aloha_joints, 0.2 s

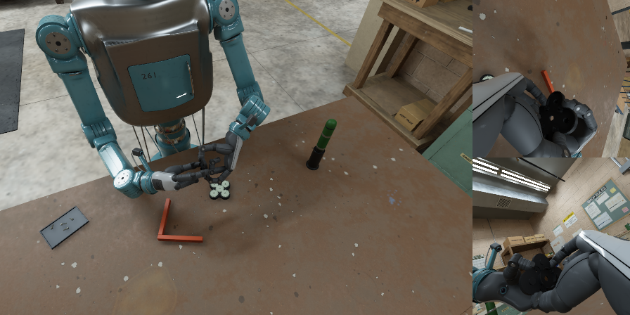R joints 19 5 -12 93 113 -44 -31, 508 -4 190, 0 100 0, 85 0 53, 31, tips 15 15 124, 15 77 125, 7 45 63. L joints 33 13 -21 110 57 -75 110, 506 -7 189, 0 -100 0, -53 0 85, 31, tips 16 -16 109, 15 -78 110, 7 -45 64. Torso joints 255. Base. Camera 893 -102 744, -54 28 -79, 43 90 3
[0.572, 0.223, -0.365, 1.916, 1.001, -1.315, 1.923, 0.32, 0.016, -0.016, 0.109, 0.015, -0.078, 0.110, 0.007, -0.045, 0.064, 0.326, 0.079, -0.218, 1.615, 1.969, -0.769, -0.541, 0.32, 0.015, 0.015, 0.124, 0.015, 0.077, 0.125, 0.007, 0.045, 0.063, 0.255, 0.000, 0.000, 0.000]

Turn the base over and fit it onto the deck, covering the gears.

[0.571, 0.223, -0.366, 1.916, 1.001, -1.314, 1.922, 0.34, 0.016, -0.014, 0.111, 0.015, -0.080, 0.112, 0.007, -0.045, 0.064, 0.326, 0.079, -0.217, 1.616, 1.969, -0.769, -0.540, 0.16, 0.016, 0.025, 0.123, 0.016, 0.068, 0.124, 0.007, 0.045, 0.063, 0.255, 0.000, 0.000, 0.000]
